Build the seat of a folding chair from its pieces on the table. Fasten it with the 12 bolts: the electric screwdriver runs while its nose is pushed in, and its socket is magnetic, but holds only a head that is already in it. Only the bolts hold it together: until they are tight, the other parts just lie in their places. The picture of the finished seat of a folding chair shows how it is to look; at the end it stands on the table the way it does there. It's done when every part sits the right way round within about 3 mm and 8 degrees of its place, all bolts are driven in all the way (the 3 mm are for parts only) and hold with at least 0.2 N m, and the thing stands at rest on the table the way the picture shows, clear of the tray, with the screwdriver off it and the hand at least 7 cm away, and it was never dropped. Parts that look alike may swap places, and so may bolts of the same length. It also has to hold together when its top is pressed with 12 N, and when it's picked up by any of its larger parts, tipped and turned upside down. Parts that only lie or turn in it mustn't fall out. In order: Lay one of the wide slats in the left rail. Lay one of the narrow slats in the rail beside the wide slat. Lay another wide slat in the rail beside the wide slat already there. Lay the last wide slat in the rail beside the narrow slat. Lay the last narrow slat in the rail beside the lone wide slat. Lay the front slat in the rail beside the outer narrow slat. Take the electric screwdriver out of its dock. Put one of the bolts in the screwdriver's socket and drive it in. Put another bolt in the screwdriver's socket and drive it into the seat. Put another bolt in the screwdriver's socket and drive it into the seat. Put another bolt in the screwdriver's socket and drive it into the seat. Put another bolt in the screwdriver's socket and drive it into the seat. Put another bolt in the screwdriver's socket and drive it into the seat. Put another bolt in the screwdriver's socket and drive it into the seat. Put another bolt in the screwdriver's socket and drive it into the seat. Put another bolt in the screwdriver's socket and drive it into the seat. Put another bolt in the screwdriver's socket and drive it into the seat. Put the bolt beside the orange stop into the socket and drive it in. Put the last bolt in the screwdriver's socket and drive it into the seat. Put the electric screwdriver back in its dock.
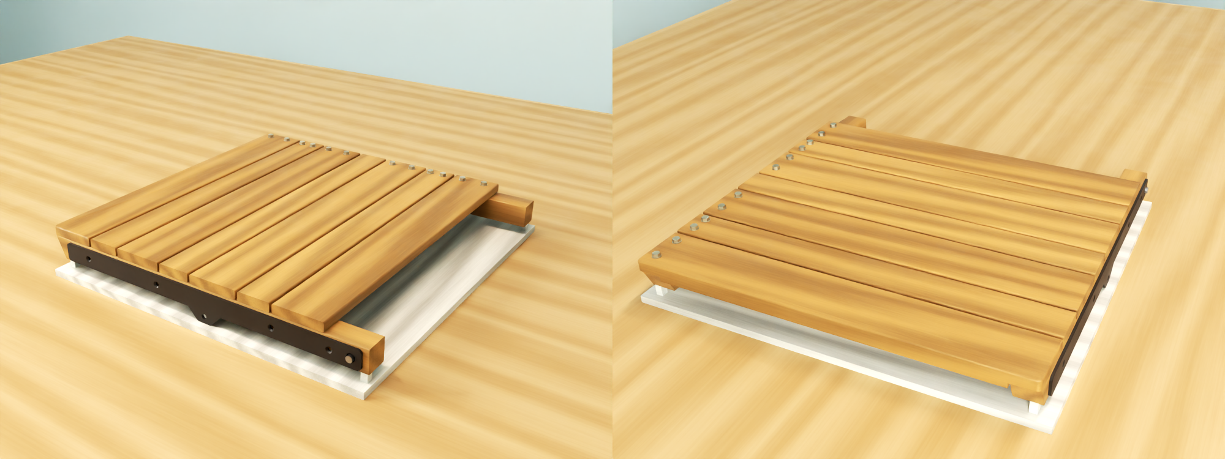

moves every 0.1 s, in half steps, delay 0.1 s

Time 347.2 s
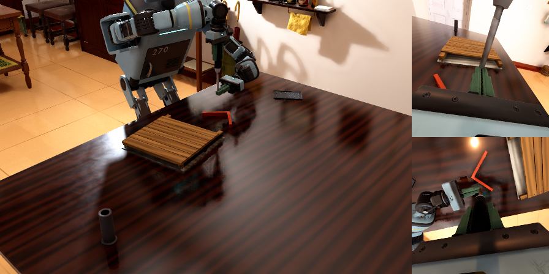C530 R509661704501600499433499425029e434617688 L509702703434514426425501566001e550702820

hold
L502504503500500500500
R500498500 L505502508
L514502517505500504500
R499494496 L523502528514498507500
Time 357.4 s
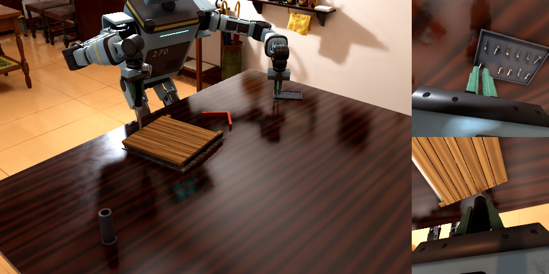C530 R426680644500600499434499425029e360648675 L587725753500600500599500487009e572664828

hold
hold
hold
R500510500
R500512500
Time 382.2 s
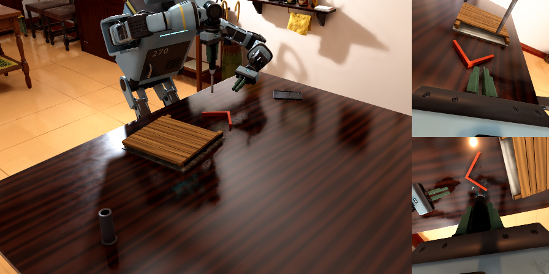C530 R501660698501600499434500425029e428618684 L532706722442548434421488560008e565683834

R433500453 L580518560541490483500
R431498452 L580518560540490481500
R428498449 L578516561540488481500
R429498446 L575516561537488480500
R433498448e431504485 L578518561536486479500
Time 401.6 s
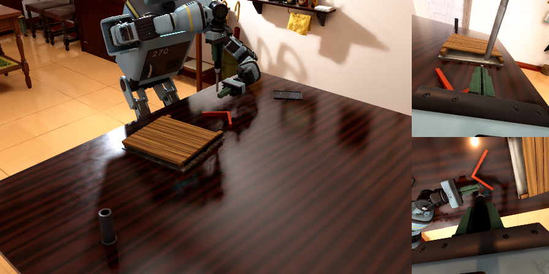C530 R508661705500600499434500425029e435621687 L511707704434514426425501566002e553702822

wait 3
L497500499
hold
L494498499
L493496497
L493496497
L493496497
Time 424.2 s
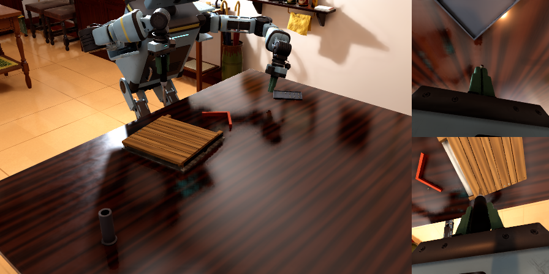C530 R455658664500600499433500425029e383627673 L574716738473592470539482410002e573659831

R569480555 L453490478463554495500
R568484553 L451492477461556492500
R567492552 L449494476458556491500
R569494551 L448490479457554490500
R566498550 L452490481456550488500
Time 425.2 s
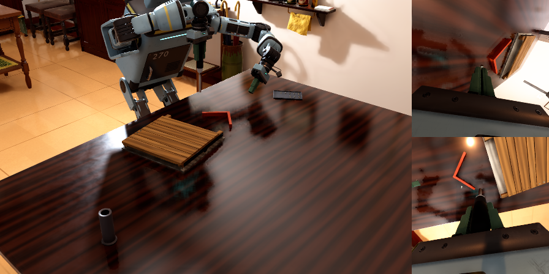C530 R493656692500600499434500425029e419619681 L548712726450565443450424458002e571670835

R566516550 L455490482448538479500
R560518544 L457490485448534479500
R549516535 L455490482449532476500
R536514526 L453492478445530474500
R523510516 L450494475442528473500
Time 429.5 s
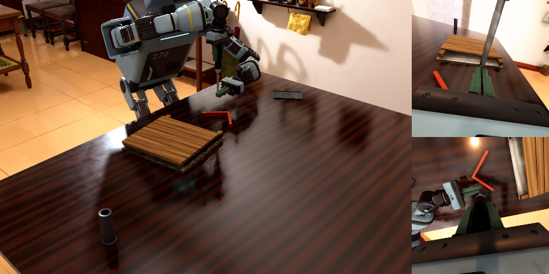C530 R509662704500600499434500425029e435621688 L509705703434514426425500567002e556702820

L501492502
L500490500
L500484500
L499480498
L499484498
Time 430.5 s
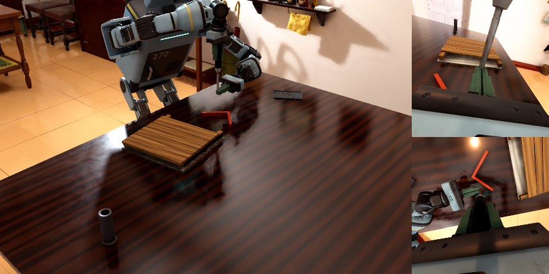C530 R509661704500600499434499425029e435621689 L509702703434515426426500567002e557700820

hold
hold
hold
L500498500498500501500
hold
hold
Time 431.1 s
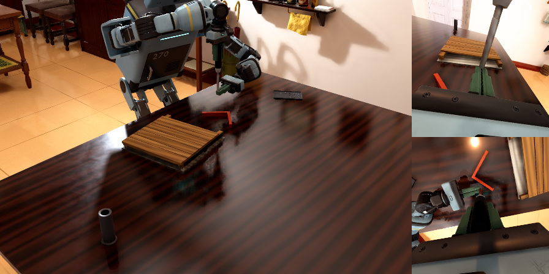C530 R509661704500600499434500425029e435621689 L509703703434514426425501567001e557700820

hold
hold
hold
L500496500
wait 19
L500498500500500500514
L500498500500500500508
L500498500498500501500
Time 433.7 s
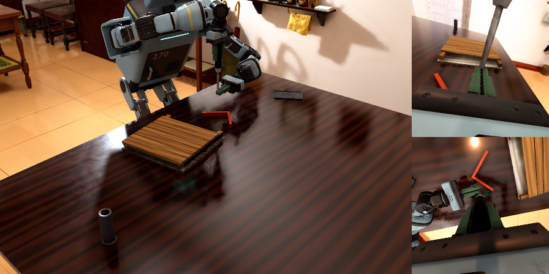C530 R509661704501600499434499425029e435621688 L509702703434514426425501567010e557700820

hold
R500504500500500500500
L502498503
R500502500 L505498508
R497498499 L515498516505498504500
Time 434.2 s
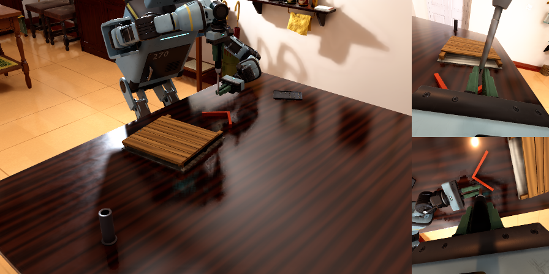C530 R509661704501600499434500425029e435621688 L510703704434514426425501567010e557700820

R496494498 L524496522514498507500
R491492494 L533500529525494512500
R487492492 L537506531535492518500
R476492482 L541510530546490523500e534446526
R466494470 L547510532555486526500
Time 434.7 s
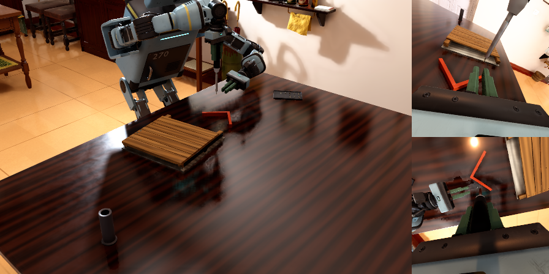C530 R507660703500600499434499425029e434621688 L518703711436523427423478560009e561694826

R449496459 L550510532558482527500
R435496452e433498467 L550512532558478527500
R426496448 L546512530554476524500
R425496446 L543508529551476524500
R426500445 L541508530551472524500
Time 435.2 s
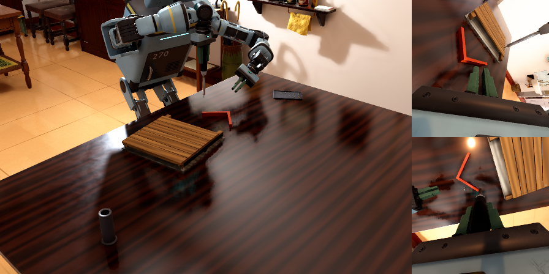C530 R491659690501600499434500425029e419621680 L530705719441544432426436522009e569679833

R431500445 L544508531553470523500
R433500448 L544506531553468523500
R436502449 L548506531552464521500
R435502447e435508492 L548508531551460519500
R434502443 L547510532550460518500
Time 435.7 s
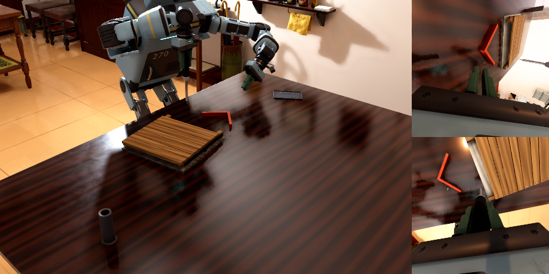C530 R472660676501600499434500425029e400625674 L543707728449563441444424466009e571669836

R430502443 L547512532550458518500
R426508448 L550510532547454517500
R427510450 L550510532545454514500e503472505
R433508448 L547510532541456512500
R435508447 L548508531540454510500
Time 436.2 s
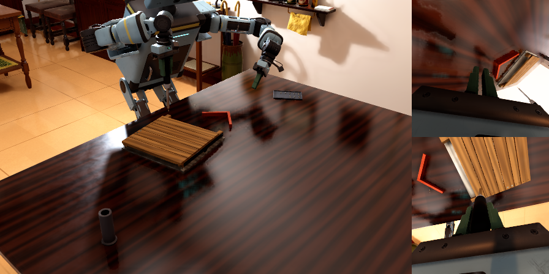C530 R453662661500600499434500425029e382629673 L556710736460579454479444420009e572662838

R431508449 L549510535542450509500
R427508450e444512510 L549510535540446507500
R423508448 L548512533537446505500
R426510445 L546512530535446503500
R430512448 L545514528533446503500
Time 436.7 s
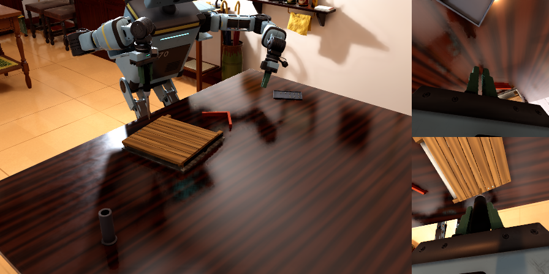C530 R433665646500600499434500425029e367633674 L569713746473591469526476407009e573657839

R442514454 L547514529531446499500
R454520466 L551512534529444498500
R469524477 L549510535528440496500
R481524486 L549510535527438494500
R493520493 L550510532526440493500e502486492
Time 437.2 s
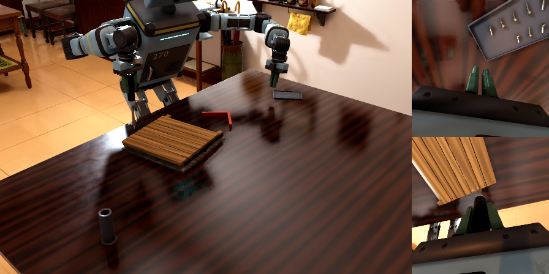C530 R420671636500600499433499425029e359638676 L582716754487598485572499430009e573655838

R499514498e495500503 L550510532524440489500
R500506500 L543514529520448490500
R500498500 L532522524513458491500
R500500500 L520532516510472493500
L512532507505486497500
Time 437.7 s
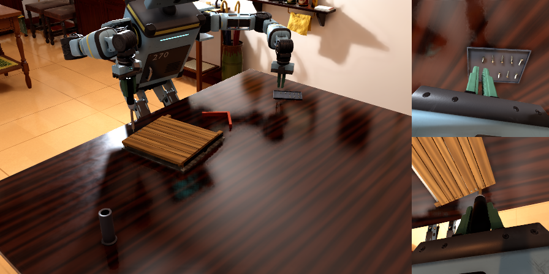C530 R420674636500600499434499425029e358639677 L593721762499600499596501471009e573654836

L504526502502494499500
L501518502
L498510501
hold
hold
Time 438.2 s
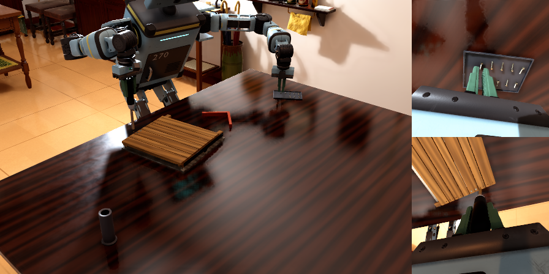C530 R420674636500600499434499425029e358639677 L594726762500600501597501476009e573656835

hold
hold
hold
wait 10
R500502500
R500510500
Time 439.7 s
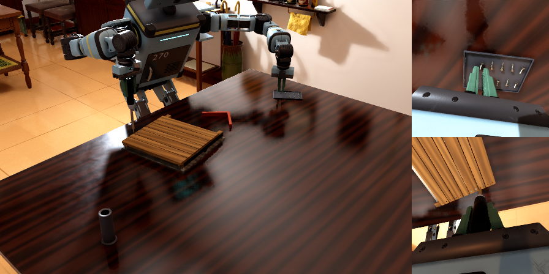C530 R420674636500600499434499425029e358639677 L594726762500600501597501476009e573656835

R500514500
R502512499
R502510499
R500508500
R500504500
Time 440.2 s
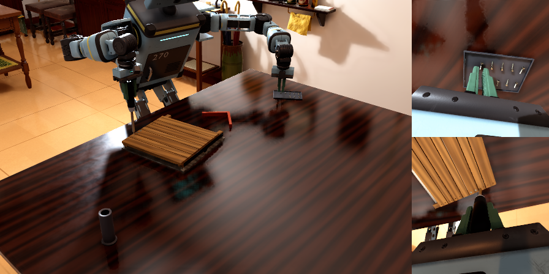C530 R420677636500600499434499425029e358640677 L594726762500600501597501476009e573656835

hold
R500500500
R500502500
hold
R500500500
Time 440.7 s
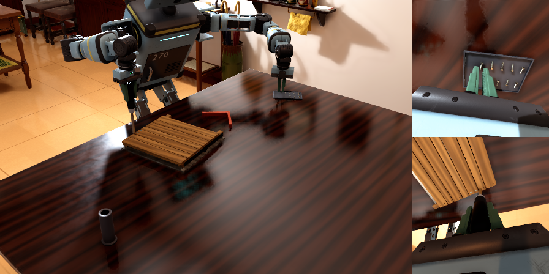C530 R420678635500600499434499425029e358640677 L594726762500600501597501476009e573656835

R501502502
hold
R500500500
R500500500
R500502500
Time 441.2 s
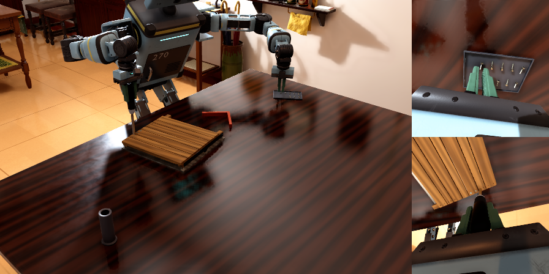C530 R420679635500600499434499425029e358641677 L594726762500600501597501476009e573656835

R500502500
R500502500
hold
R500504500
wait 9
R500506500
R500508500
R500510500
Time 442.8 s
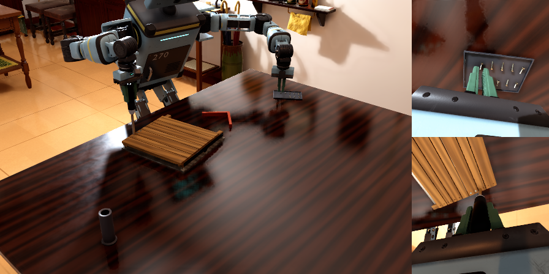C530 R420679636500600499434499425029e357641677 L594726762500600501597501476009e573656835

R500510500
hold
hold
hold
hold
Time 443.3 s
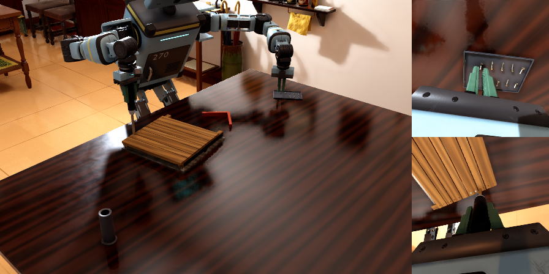C530 R420680636500600499434499425029e357641677 L594726762500600501597501476009e573656835

Re499520498
R500510500
hold
R500508500
L500502500
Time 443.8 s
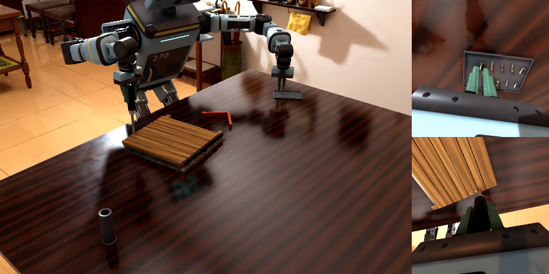C530 R420680636500600499434499425029e358643676 L594726762500600500597501476009e573656835

R500512500
hold
hold
R499510498
hold
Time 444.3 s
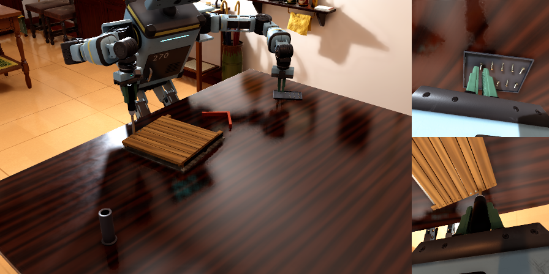C530 R420680636500600499434499425029e358643676 L594726763500600501597501476009e573657835

R500512500
hold
hold
hold
hold
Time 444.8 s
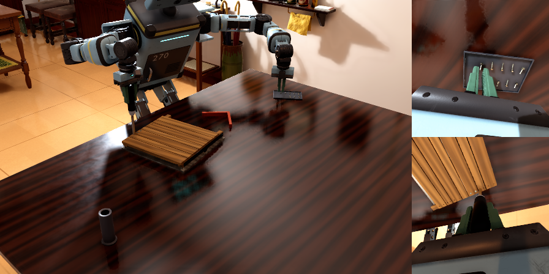C530 R420681636500600499434499425029e358643676 L594726763500600501597501476009e573657835

R499512498
hold
hold
hold
hold
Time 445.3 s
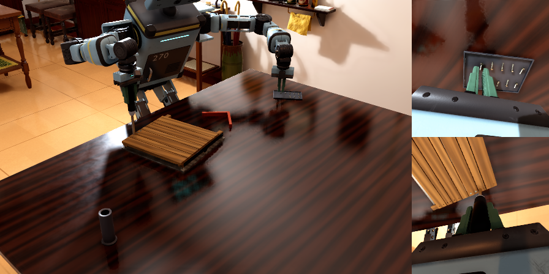C530 R420681636500600499434499425029e358643676 L594726763500600501597501476009e573657835

hold
L501504497500498500500
R500512500 L501506497
L501510497500496500500
L501510497
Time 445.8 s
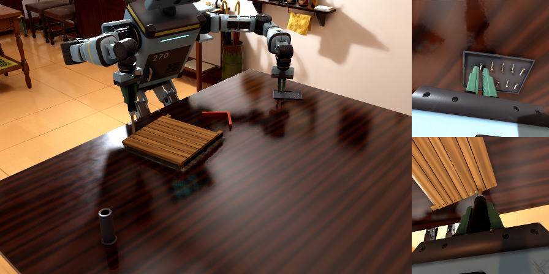C530 R420681636500600499434499425029e358644676 L594727762500600500597501477009e573657835

L501510497500498500500
L502508499
L500508500
L499506498
L499506498
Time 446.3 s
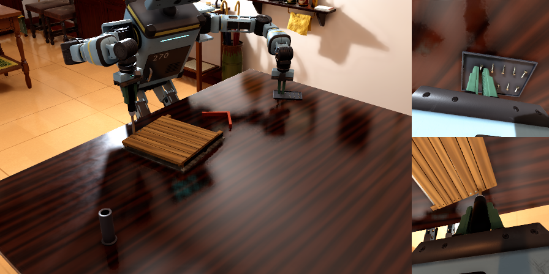C530 R420681636500600499434499425029e358644676 L594729762500600500598501478009e573658835

R500512500
L500504500
hold
hold
hold
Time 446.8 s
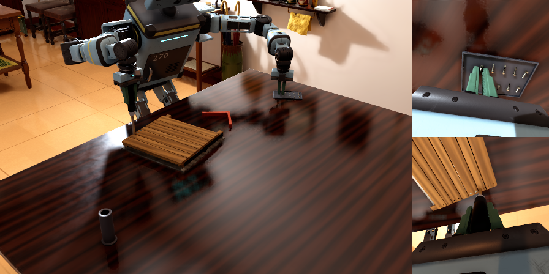C530 R420681636500600499434499425029e357644676 L594730762500600500598500478009e573658835

hold
R500512500
Le496546505
L500504500500500500497
hold
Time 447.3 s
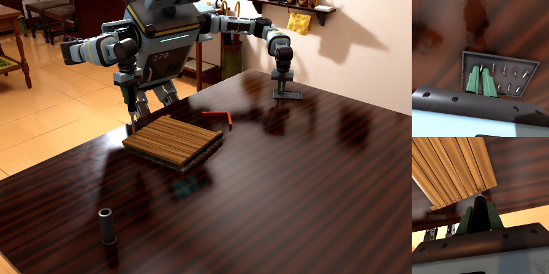C530 R420682636500600498434499425029e357644676 L594730762499600500598501478002e573663835

L502504499502500499497
hold
L502504499500500500500
R500512500 L502504499500500500504
hold
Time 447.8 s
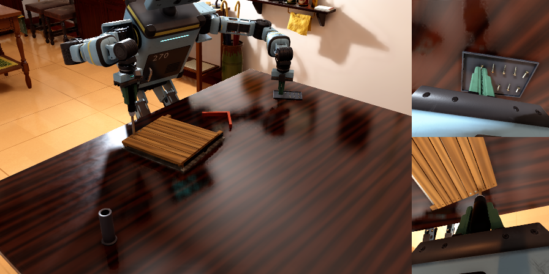C530 R420682636500600498434499425029e357644676 L594730762500600500598501478002e573664835

hold
hold
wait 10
R502508499 L502498499
R502502499 L500490500
R500490500 L500478500498502501500
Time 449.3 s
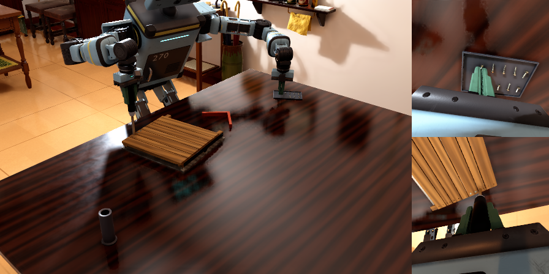C530 R420681636500600499434499425029e358644676 L594729762500600501598500478002e573663835

R502478503 L494470499497508502500
R515466512 L482466495493520504500
R530460524 L468468492490532507500
R542468532 L456478491485544510500
R554474539 L446484490480554510500
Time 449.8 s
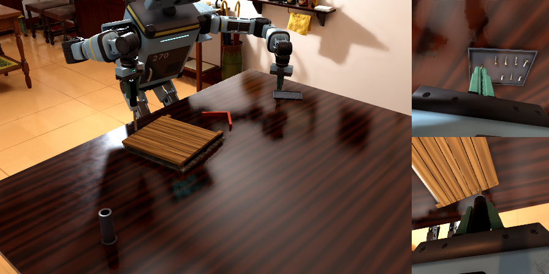C530 R424675639500600499434499425029e361641675 L589721761496600495592502460002e573661839

R563478550 L446488490478558510500
R570480560e539480491 L447488489477558508500
R571482558 L445488486474558505500
R571482554 L441488483472558504500
R571482554 L440488484469558504500e495498522
